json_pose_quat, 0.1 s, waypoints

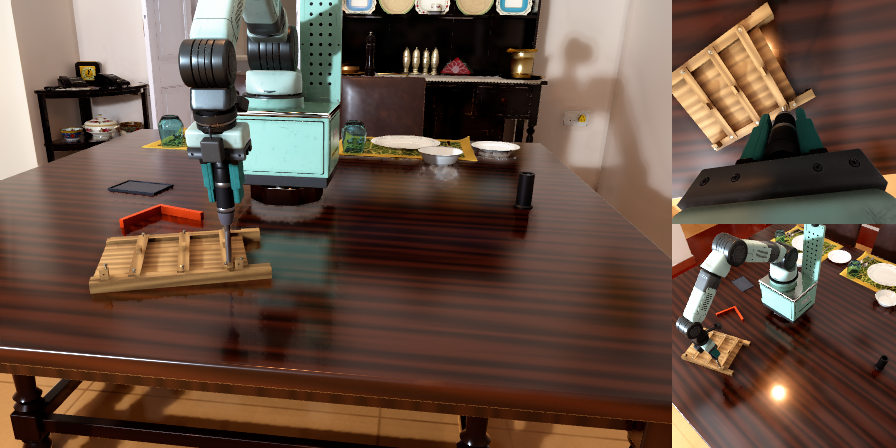R 536 9 159, -20 1 -98, -1 100 1, 34. Camera 1436 313 429, -94 -12 -33, -13 99 1
{"arm": {"position": [0.536, 0.009, 0.159], "rotation": [0.101, 0.008, -0.995, -0.005], "gripper": 0.034}}

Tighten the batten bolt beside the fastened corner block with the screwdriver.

{"arm": {"position": [0.537, 0.008, 0.161], "gripper": 0.024}}
